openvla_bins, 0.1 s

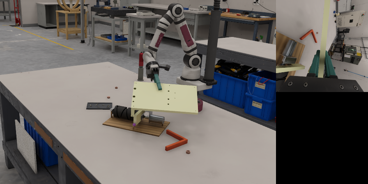R 106 -12 1590, 19 73 -66, 2 -67 -74, 14. Camera 699, 4 -95 -32

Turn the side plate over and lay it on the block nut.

118 130 134 118 134 131 1
